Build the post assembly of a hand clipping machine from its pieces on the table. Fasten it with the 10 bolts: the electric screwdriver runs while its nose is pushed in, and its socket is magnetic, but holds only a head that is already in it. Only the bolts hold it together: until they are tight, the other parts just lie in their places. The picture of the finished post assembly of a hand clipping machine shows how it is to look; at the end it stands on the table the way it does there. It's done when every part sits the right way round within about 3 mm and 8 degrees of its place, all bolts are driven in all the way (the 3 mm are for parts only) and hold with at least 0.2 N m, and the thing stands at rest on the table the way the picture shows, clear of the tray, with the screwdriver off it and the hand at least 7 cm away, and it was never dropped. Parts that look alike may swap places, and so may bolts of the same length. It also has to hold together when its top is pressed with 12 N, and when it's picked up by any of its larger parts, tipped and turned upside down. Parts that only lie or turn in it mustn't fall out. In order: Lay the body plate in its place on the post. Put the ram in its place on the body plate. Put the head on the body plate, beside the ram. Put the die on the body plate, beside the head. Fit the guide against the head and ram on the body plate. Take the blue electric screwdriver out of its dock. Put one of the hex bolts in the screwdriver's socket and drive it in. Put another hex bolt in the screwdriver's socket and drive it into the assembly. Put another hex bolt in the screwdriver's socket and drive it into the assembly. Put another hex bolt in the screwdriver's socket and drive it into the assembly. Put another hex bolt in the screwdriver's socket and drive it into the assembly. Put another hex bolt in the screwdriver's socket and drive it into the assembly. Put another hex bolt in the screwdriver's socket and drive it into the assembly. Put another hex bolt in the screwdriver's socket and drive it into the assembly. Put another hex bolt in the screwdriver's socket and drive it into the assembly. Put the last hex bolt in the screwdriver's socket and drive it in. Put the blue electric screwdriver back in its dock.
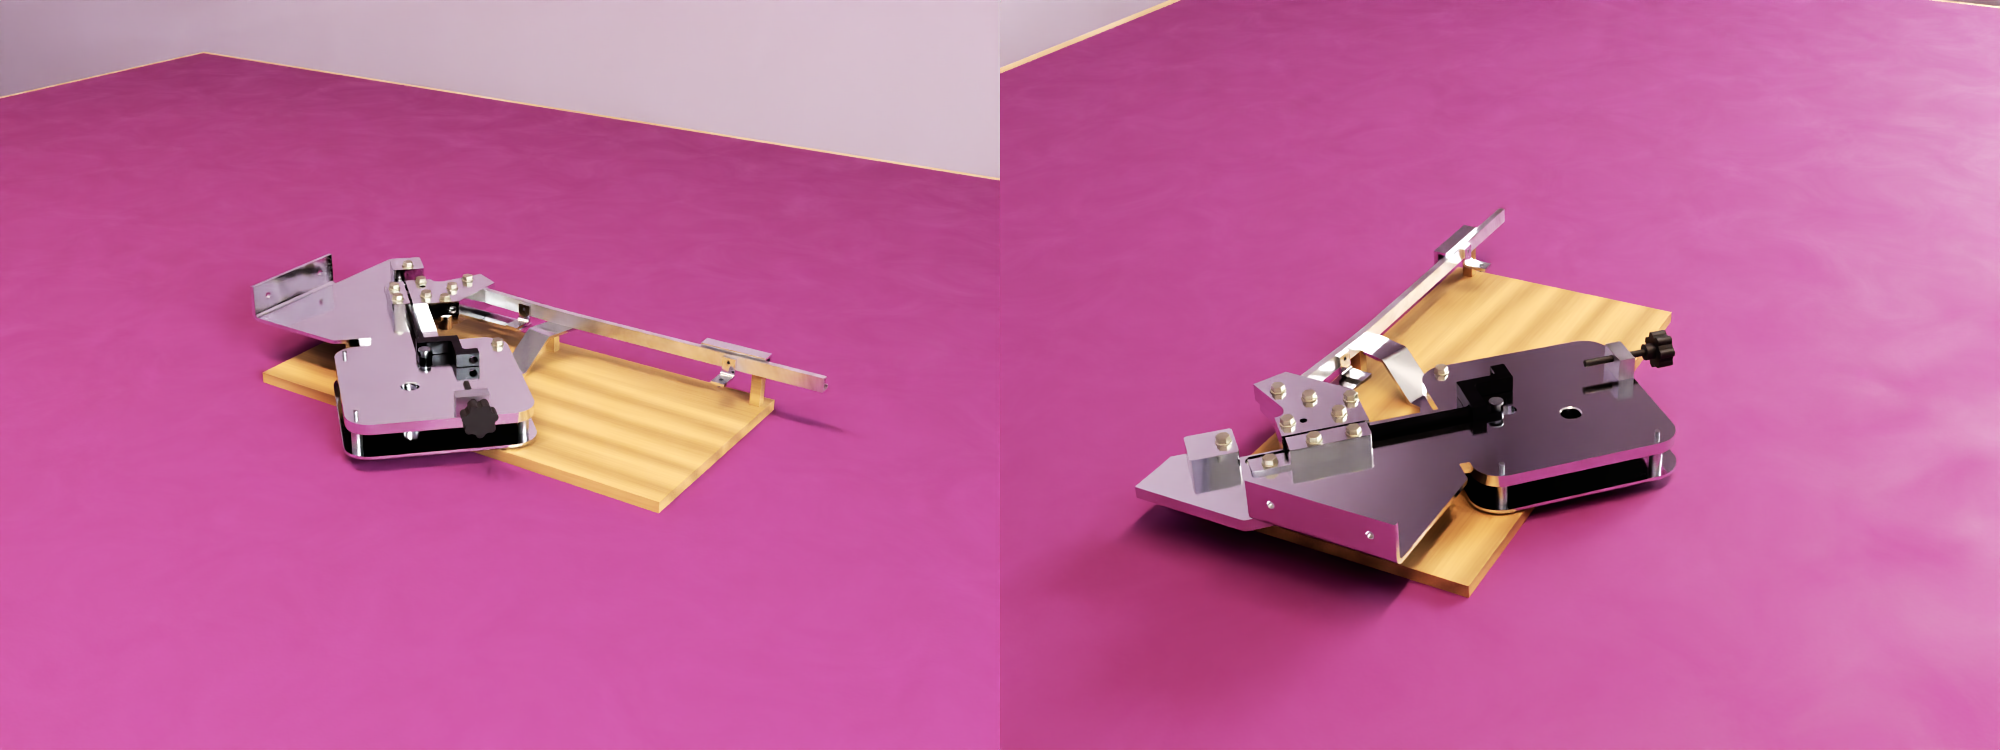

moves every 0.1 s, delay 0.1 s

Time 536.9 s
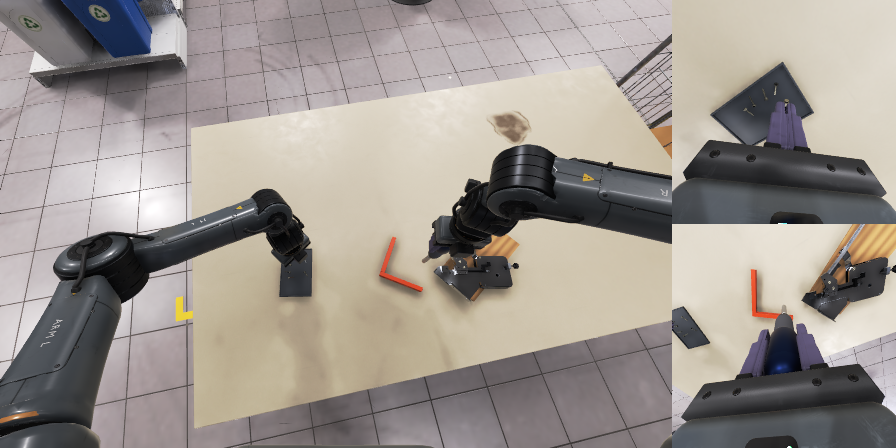C569 R557652296497600503600503494035e620558264 L466701303493600507563499578002e406608271 E500569

R486497501500497500500 L500498501501464498500e500504497
R486497501500498500500 L500498500501464498500e499497502
R486497501500498500500 L500499500501464498500
R486498500500498500500 L501499501501464498500e500499501
